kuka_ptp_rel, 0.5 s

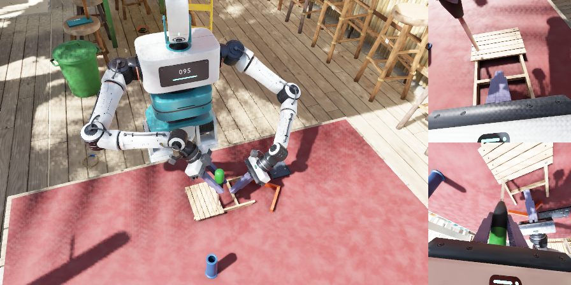R joints 74 30 -79 100 67 -57 16, 539 27 181, 36 52 -78, -82 57 0, 35. L joints 50 46 -71 84 110 -54 106, 476 106 33, 1 -72 -69, -100 0 -1, 0. Torso joints 369. Base. Camera 1231 -249 1186, -66 23 -72, 32 95 1

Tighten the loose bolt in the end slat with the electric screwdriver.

R: PTP_REL {A1 0.05, A2 -2.52, A3 0.03, A4 -4.00, A5 0.50, A6 0.49, A7 -1.71}
R: GRIP(0.0)
